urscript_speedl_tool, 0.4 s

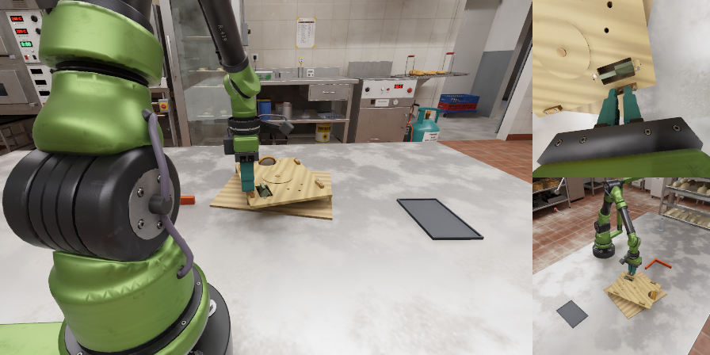R -46 256 512, 0 100 0, 11 0 -99, 13. Camera 314, -1 43 90, 100 1 0

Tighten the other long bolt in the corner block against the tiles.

speedl(in_tool([-0.001, 0.008, 0.000, 0.00, 0.00, -0.74]), a=5)
rq_move(218)
